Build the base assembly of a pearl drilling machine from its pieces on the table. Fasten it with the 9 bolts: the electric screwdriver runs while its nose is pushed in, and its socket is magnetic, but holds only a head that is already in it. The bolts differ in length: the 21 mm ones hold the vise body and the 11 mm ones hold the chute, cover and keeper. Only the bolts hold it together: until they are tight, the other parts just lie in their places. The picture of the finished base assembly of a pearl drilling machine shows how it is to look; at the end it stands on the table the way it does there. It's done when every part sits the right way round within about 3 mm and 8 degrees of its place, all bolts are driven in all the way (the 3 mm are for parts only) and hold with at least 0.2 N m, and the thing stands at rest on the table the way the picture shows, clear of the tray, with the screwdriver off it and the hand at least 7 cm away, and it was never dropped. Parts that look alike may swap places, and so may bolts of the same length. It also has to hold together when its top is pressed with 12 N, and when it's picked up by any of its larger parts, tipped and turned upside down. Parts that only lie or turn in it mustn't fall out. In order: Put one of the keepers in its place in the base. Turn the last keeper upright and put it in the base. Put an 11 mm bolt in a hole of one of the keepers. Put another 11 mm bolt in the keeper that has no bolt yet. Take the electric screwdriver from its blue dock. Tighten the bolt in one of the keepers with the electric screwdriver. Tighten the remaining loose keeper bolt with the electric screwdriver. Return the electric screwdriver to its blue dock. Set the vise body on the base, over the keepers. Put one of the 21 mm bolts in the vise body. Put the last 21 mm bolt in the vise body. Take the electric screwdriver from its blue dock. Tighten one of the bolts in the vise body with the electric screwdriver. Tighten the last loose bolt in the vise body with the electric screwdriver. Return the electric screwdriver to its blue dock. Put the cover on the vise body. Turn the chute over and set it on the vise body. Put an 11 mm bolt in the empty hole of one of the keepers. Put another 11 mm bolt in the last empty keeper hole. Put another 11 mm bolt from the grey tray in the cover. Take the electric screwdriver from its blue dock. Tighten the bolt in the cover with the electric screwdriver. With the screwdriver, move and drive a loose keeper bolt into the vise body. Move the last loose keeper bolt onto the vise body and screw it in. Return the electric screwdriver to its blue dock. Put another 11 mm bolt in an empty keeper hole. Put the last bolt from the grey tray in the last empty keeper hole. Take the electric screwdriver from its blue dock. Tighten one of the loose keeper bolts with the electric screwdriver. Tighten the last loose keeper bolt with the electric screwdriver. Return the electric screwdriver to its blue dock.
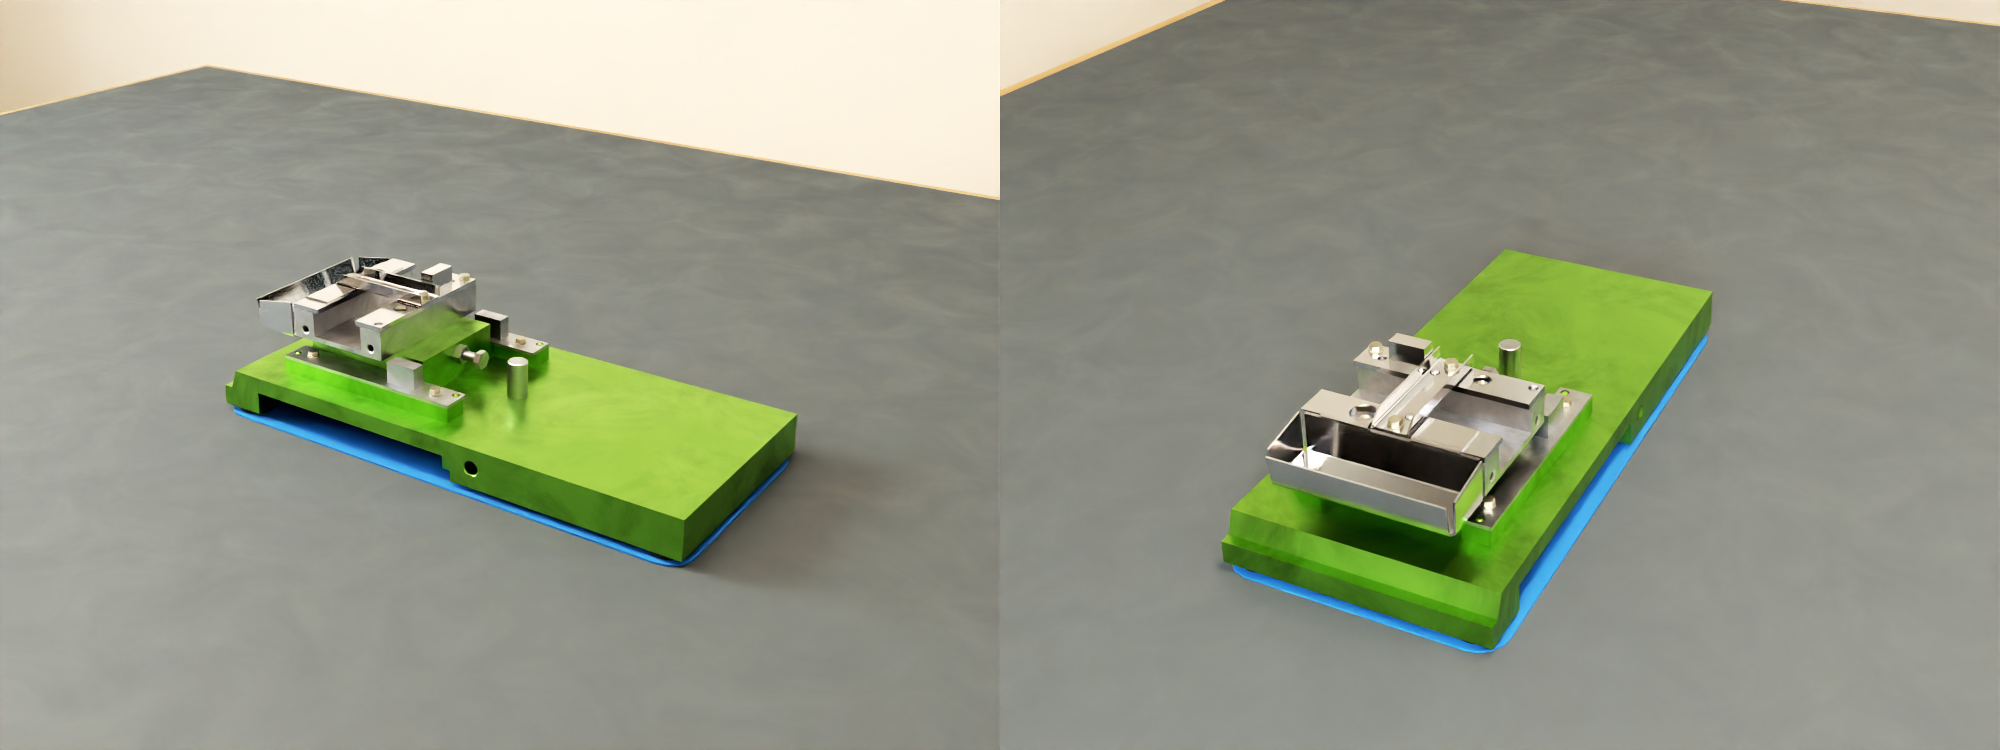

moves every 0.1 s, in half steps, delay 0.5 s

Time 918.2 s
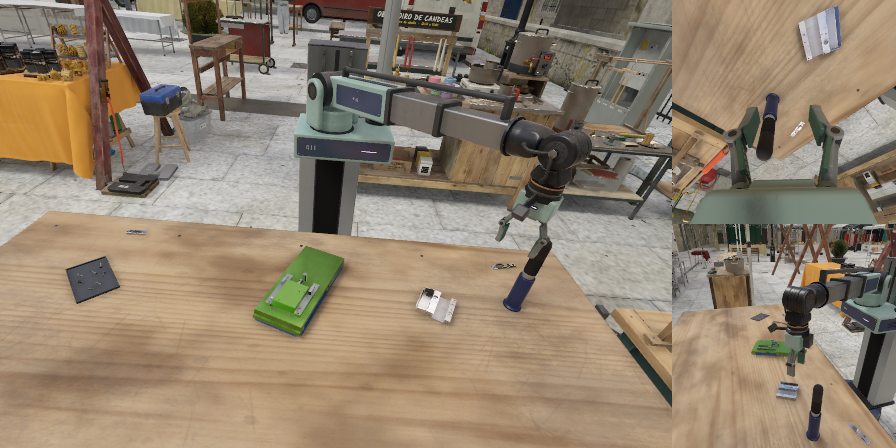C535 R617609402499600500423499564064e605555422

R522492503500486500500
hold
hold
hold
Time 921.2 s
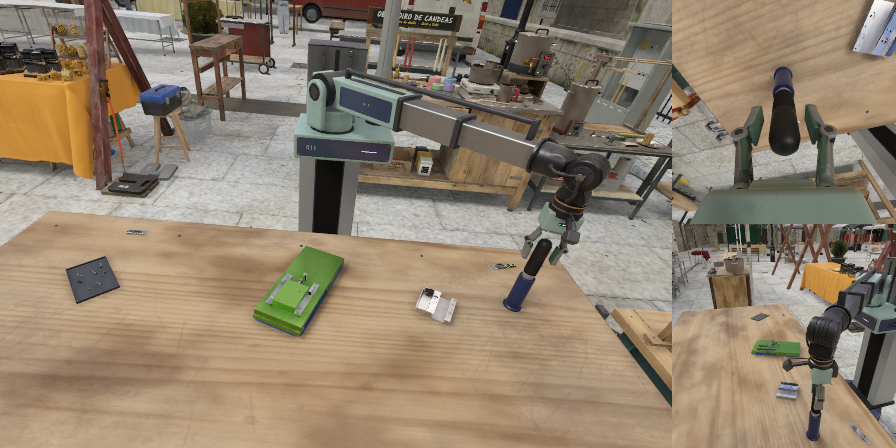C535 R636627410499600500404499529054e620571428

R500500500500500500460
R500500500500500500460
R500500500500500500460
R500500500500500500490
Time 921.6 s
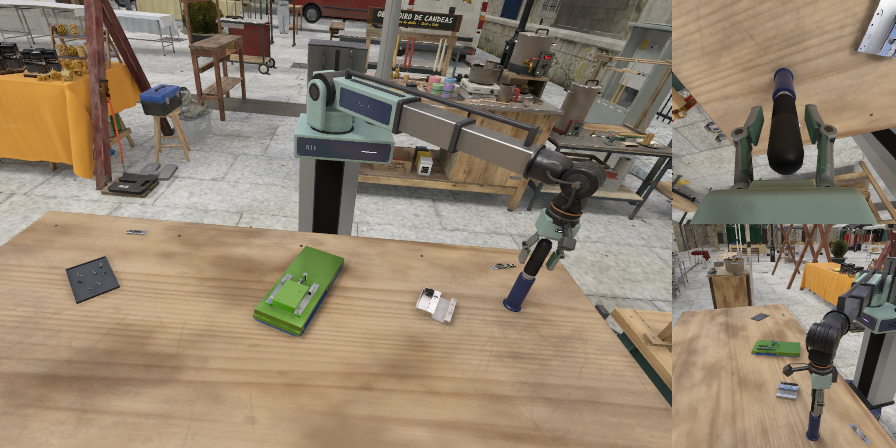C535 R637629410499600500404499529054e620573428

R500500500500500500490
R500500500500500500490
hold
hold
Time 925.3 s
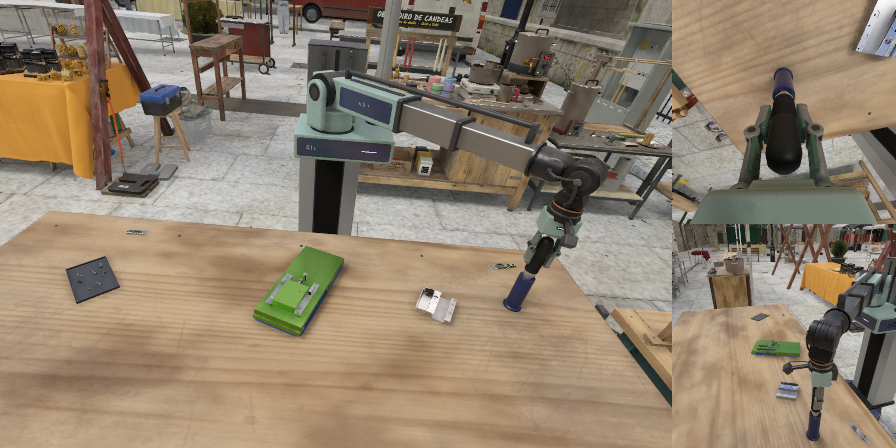C535 R636626410499600500404499529032e620570428

R409426485
R377456479
R361474476
R357486476
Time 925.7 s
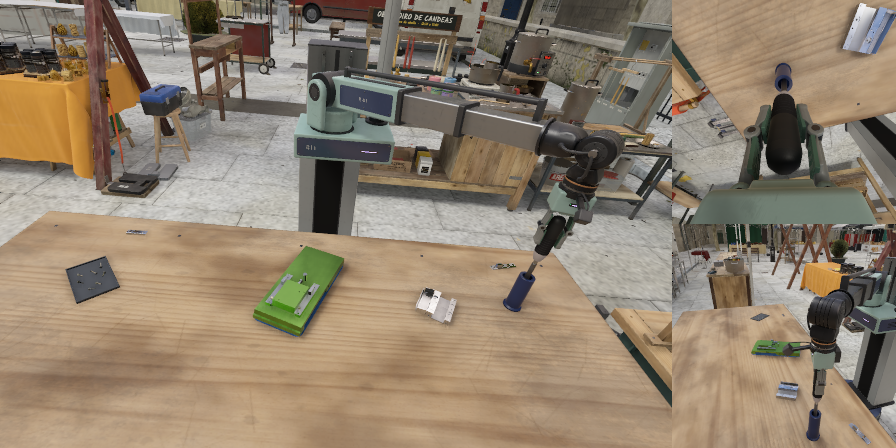C535 R636609410499600500404499529032e620555428

R355494477
R355498475
R355498475
R355500473
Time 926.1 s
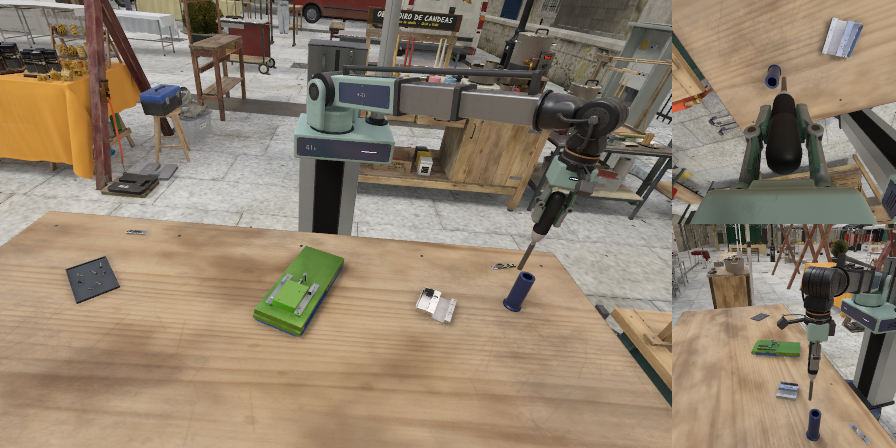C535 R625595408499600500404499529032e610543427

R357502474
R357504474
R357506474
R353506473
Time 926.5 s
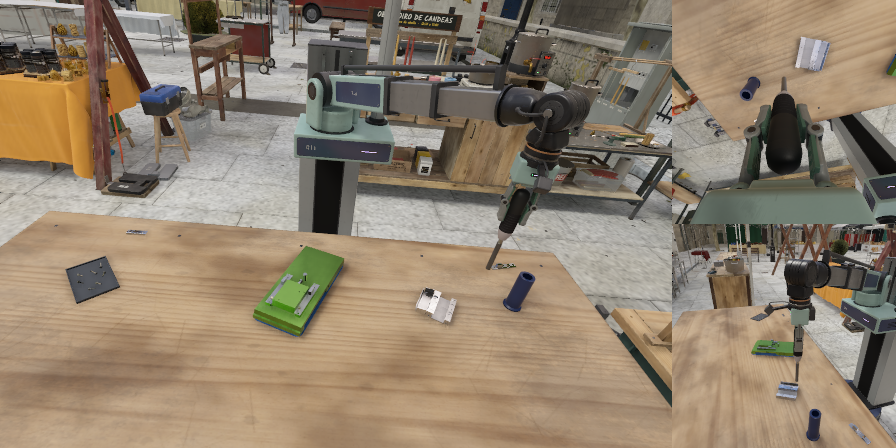C535 R602594404500600500404500529032e589542425

R351508473
R351510475
R353514475
R355516475
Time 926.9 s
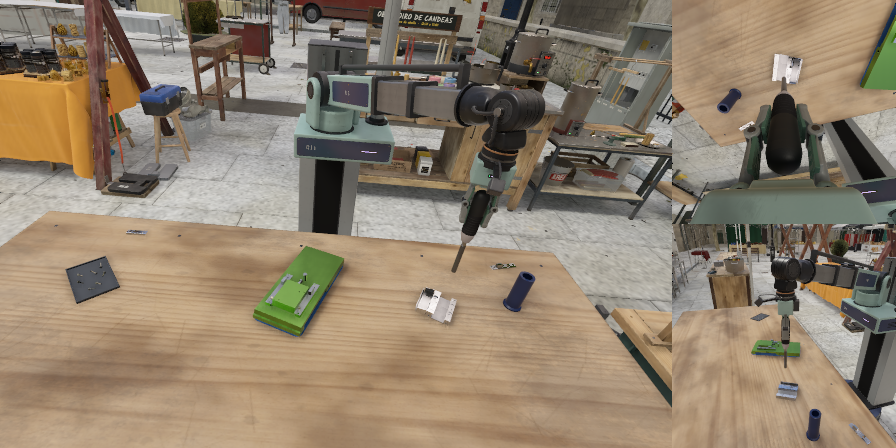C535 R580594400500600500404500529032e569543422

R357518476
R357518474
R359518472
R359520474
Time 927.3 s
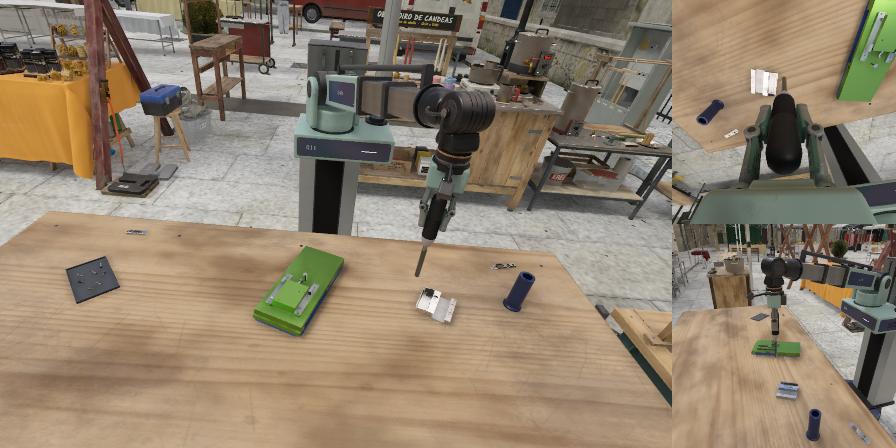C535 R556596396500600500404500529032e549544419

R363524476
R365530478
R369534480
R381538481
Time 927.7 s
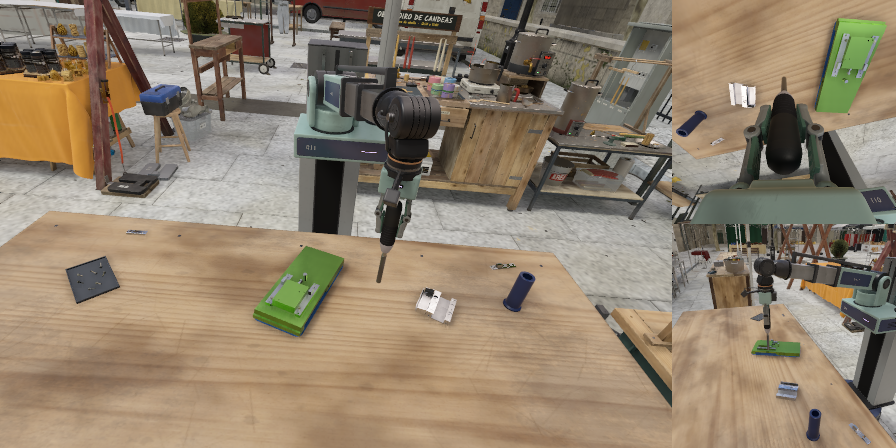C535 R533599392500600500404500529032e529547416

R397542484
R419546487
R438546490
R462540494
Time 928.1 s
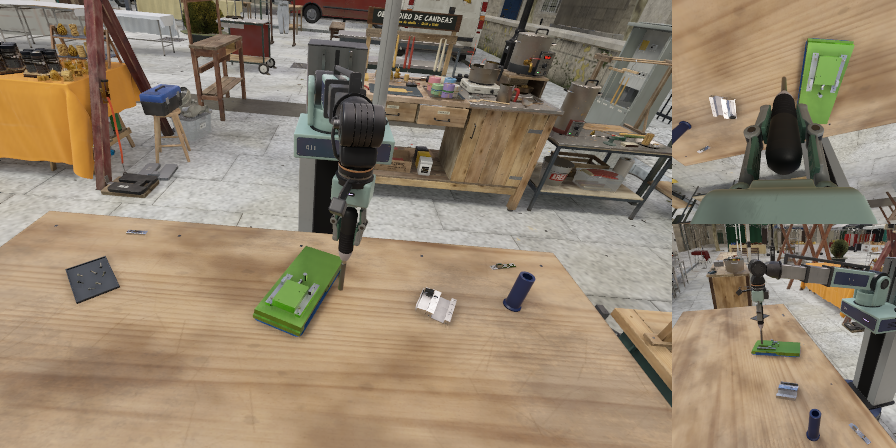C535 R512603388500600500404500529032e511550413

R480532497
R494520500
R498508500
hold
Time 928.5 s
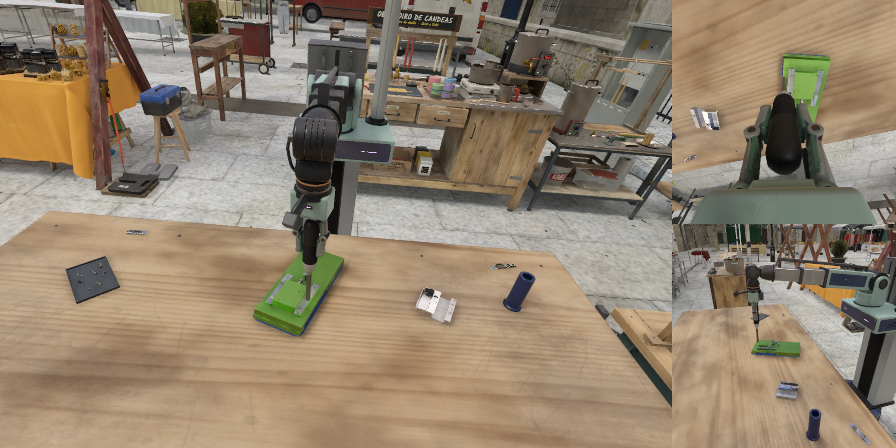C535 R494610385500600500404500529032e496556410

hold
hold
hold
hold
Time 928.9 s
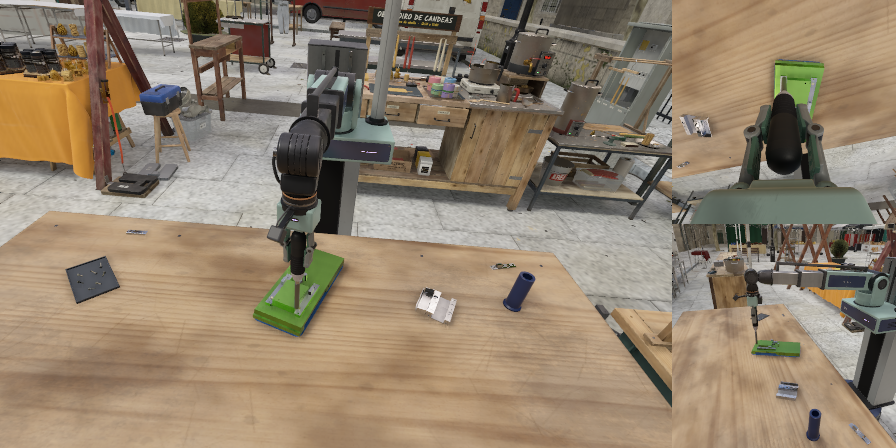C535 R489615385500600500404500529032e492561409

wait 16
R500500502
R504504508
R507510516
R509516521
R509518521
R507514514
R508506506
R506500500
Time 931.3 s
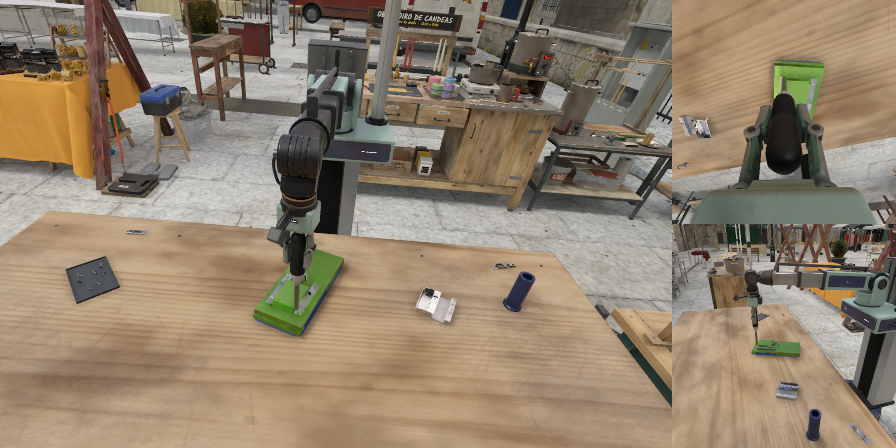C535 R489616385499600500404499529032e492561410

R504500496
R500500494
R496500496
R494500496
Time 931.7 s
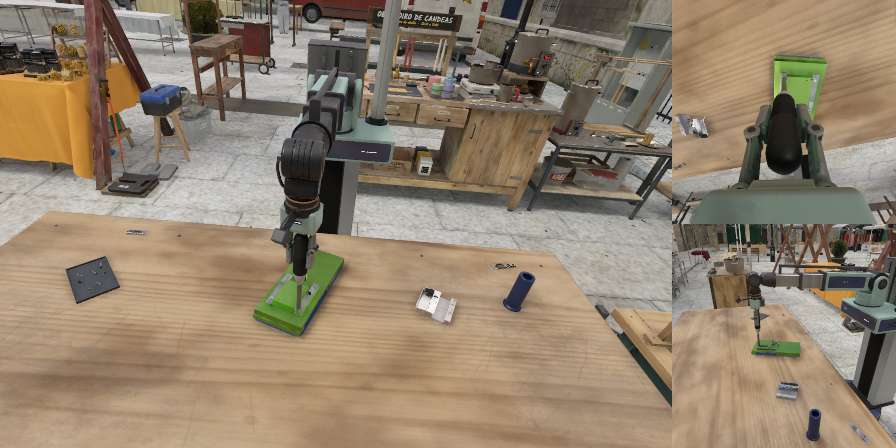C535 R491619388499600500404499529032e493564413

R492500500
R494500502
R498500506
R502500508
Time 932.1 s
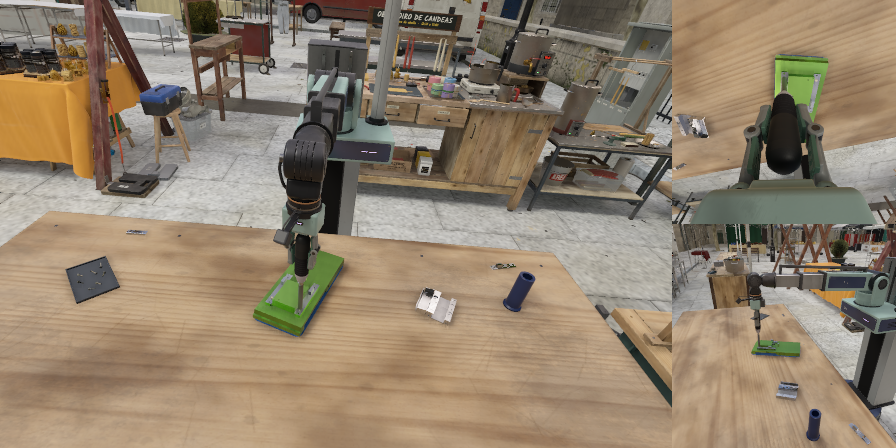C535 R491619388499600500404499529032e494564412

R506500506
R508500504
R508500500
R506498498
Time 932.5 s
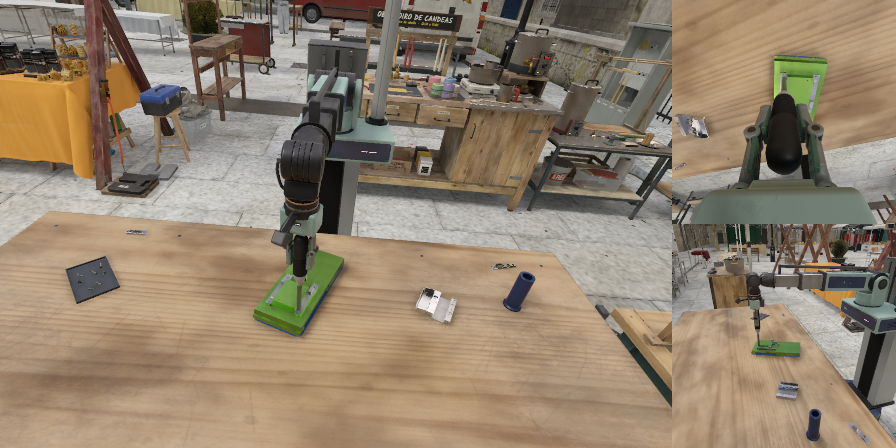C535 R490619387500600500404500529032e493564412

R502498496
R500498494
R496498496
R494498498
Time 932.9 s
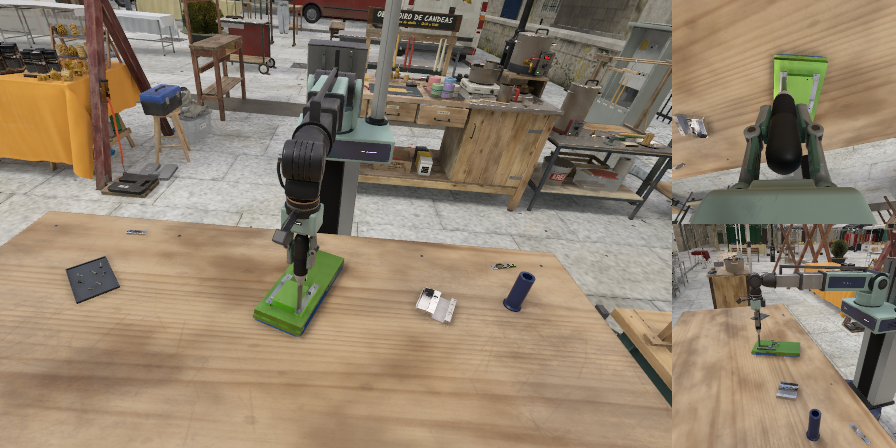C535 R491620388499600500404499529032e493565413

R494500500
R496500504
hold
R502498504
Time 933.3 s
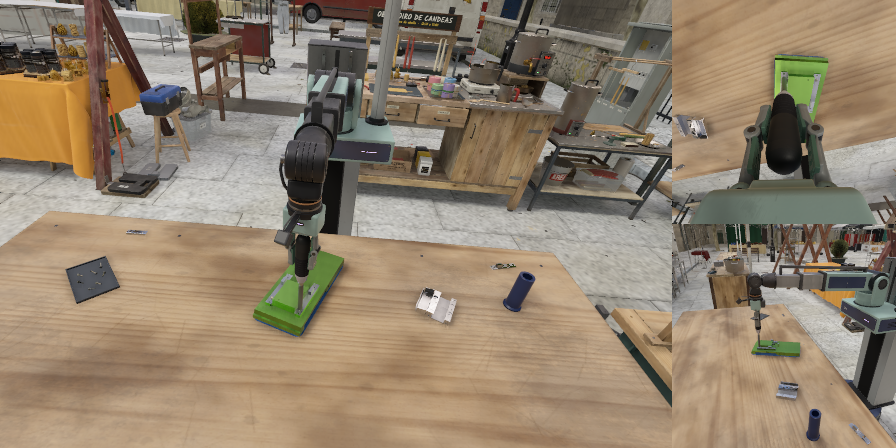C535 R491620388499600500404499529032e494565413

R504498504
R506500502
hold
R502500498
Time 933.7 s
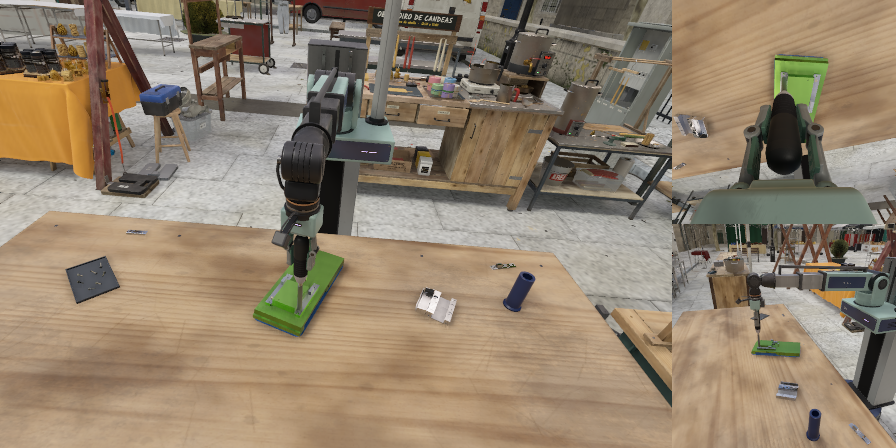C535 R491620388500600501404500529032e493565412

R498500498
hold
hold
hold
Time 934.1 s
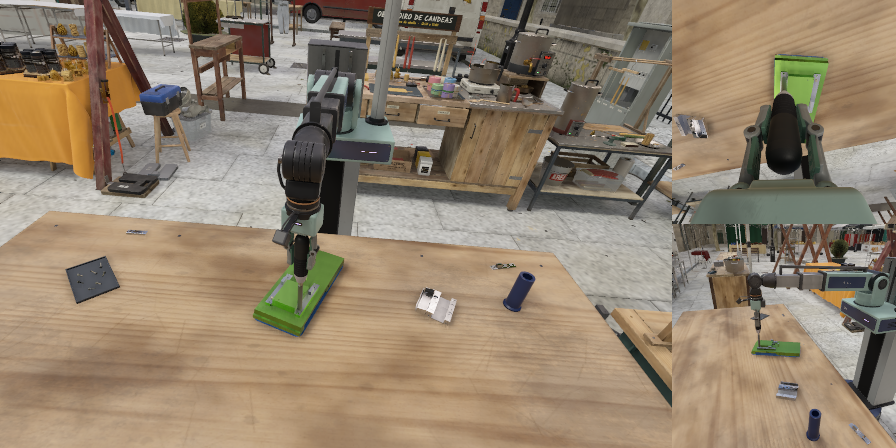C535 R491620388499600500404499529032e493565413

hold
hold
hold
hold
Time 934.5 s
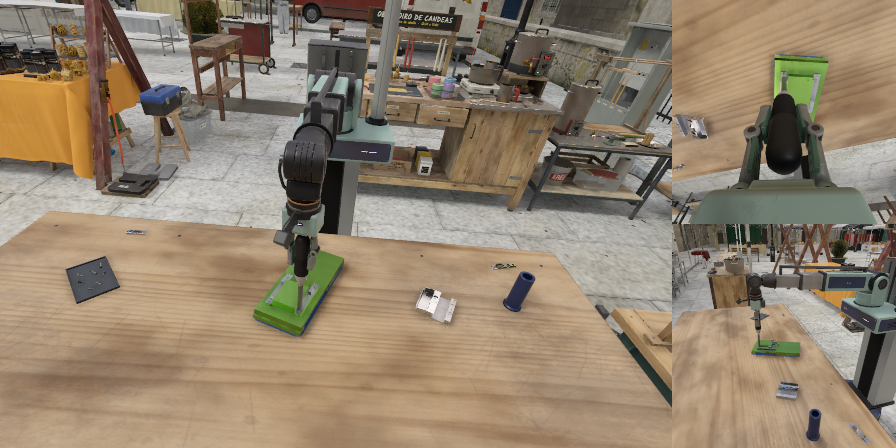C535 R491620388499600500404499529032e493565413

hold
hold
hold
R500506500
R500508500
R500510500
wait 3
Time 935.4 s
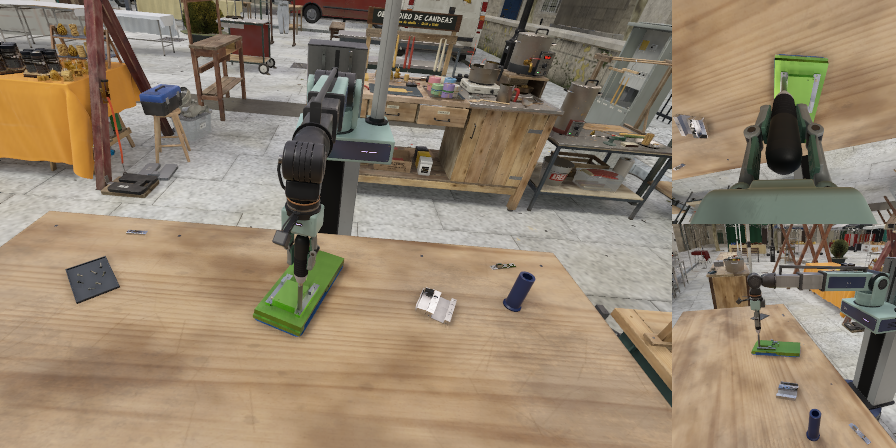C535 R491620388499600500404499529032e493565413

hold
R500508500
hold
hold
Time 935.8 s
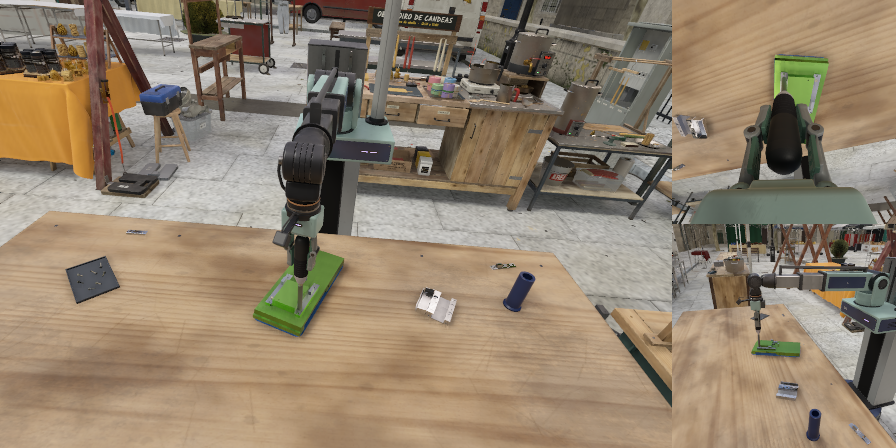C535 R491620388499600500404499529032e493565413

R500508500
hold
hold
R500508500
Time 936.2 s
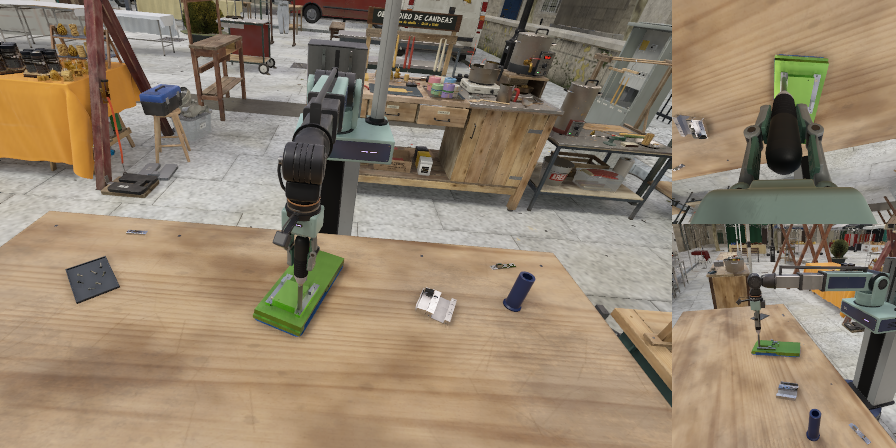C535 R491621388499600500404499529032e493565413

hold
hold
R500508500
hold
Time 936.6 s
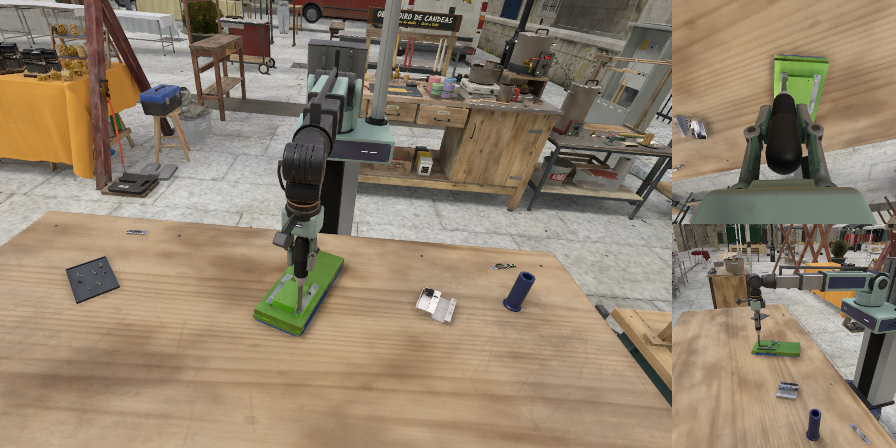C535 R491621388499600500404499529032e493566413

R500508500
hold
R500510498
hold
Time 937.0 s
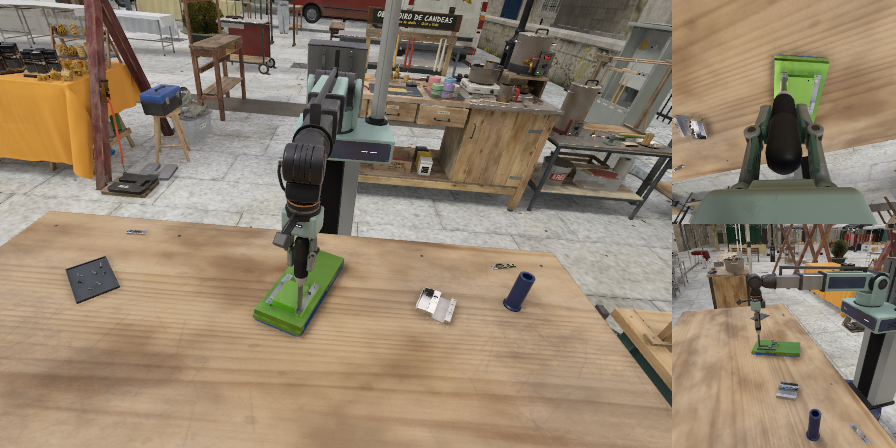C535 R491621388499600500404499529032e493566413

hold
hold
hold
R500508500
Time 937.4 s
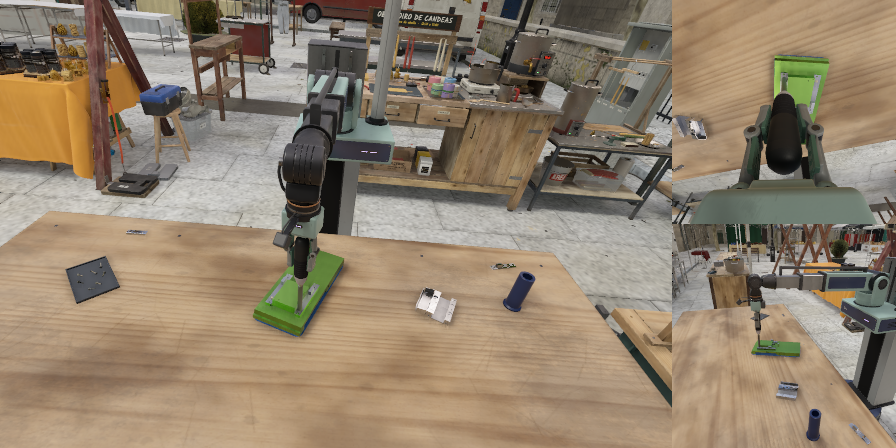C535 R491621388499600500404499529032e493566413

hold
hold
R500508500
R500510500
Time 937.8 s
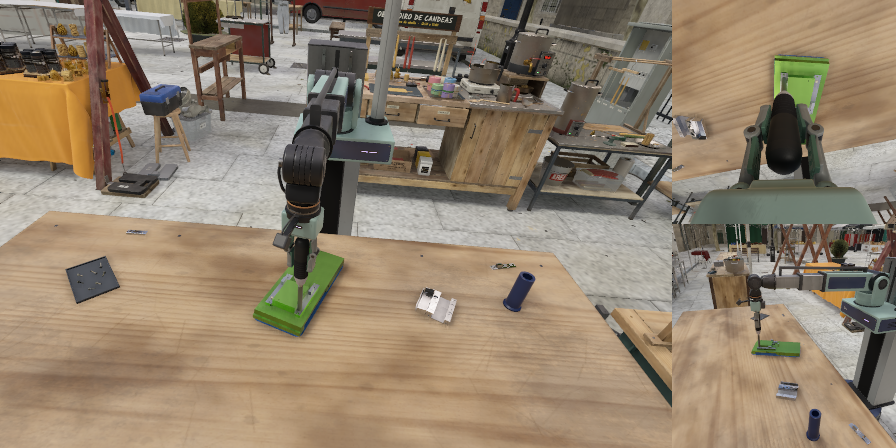C535 R491622388499600500404499529032e493566413

hold
hold
hold
hold
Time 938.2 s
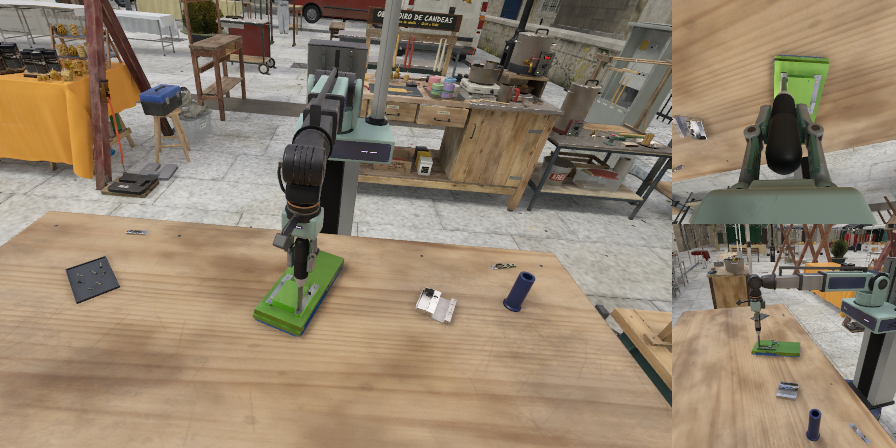C535 R491622388499600500404499529032e493566413

hold
hold
hold
hold
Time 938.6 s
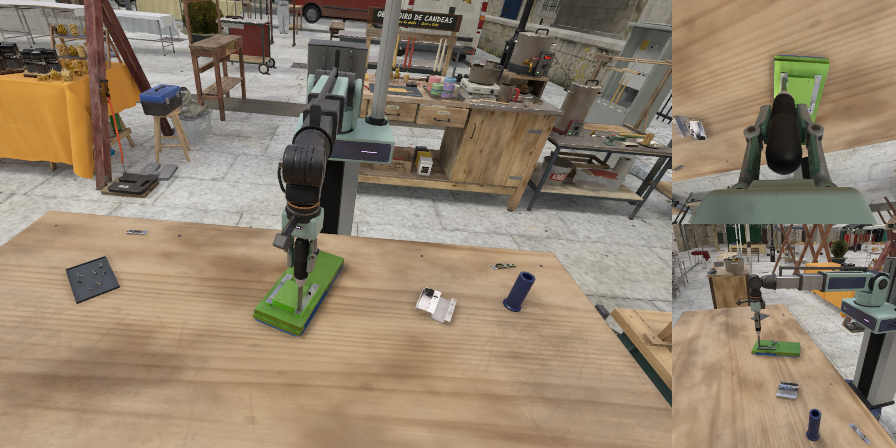C535 R491622388499600500404499529032e493567413

hold
hold
hold
hold
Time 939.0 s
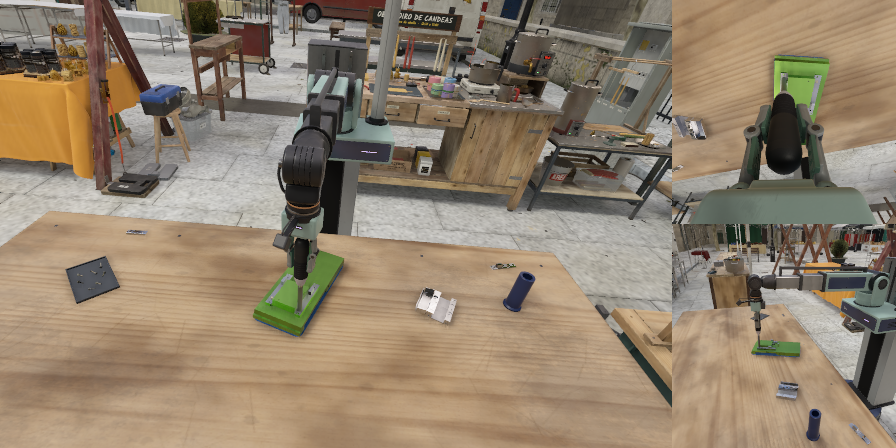C535 R491622388499600500404499529032e493567413

hold
hold
hold
hold
hold
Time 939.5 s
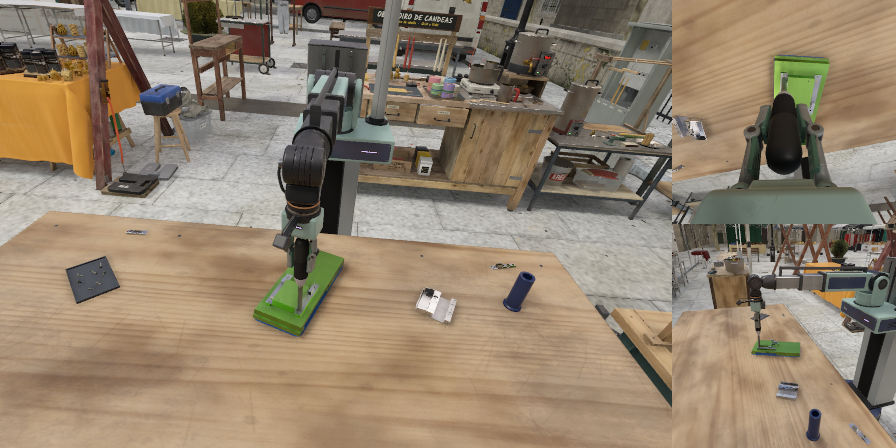C535 R491622388499600500404499529032e493567413

hold
hold
hold
hold
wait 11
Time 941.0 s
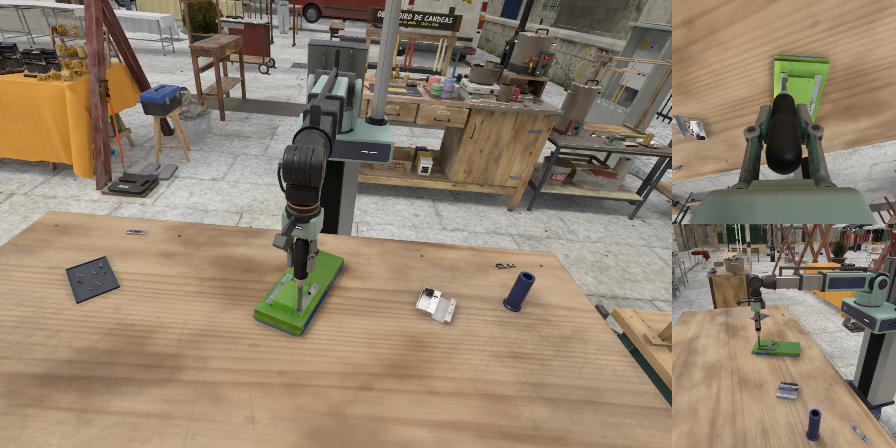C535 R491622388499600500404499529032e493567413

hold
hold
hold
hold
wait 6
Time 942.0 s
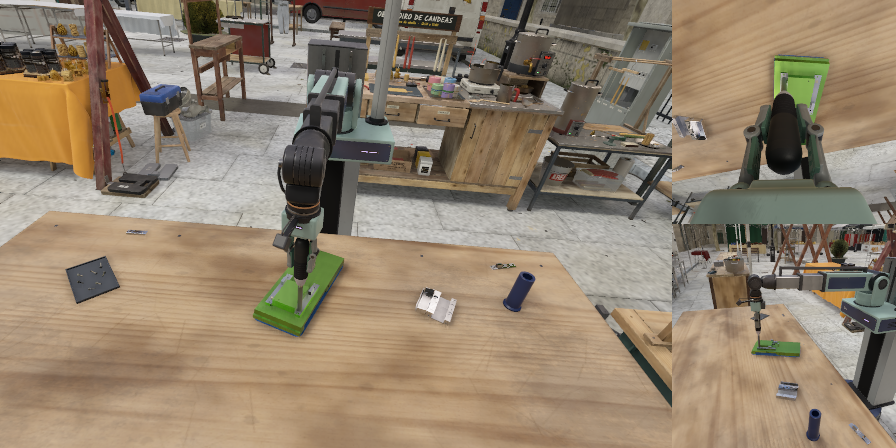C535 R491622388499600500404499529032e493567413

hold
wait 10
R500500500
R500490500
R494472502
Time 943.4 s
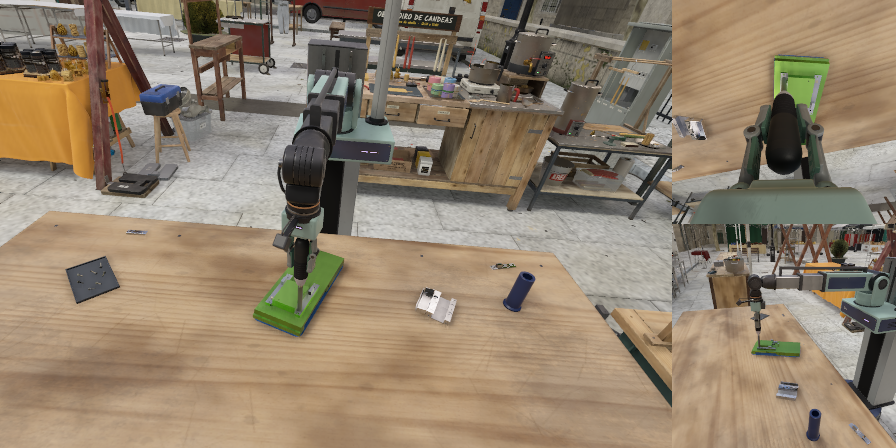C535 R491622388499600500404499529032e493567413

R486456503
R463446508
R439448512
R421466515
R413482519
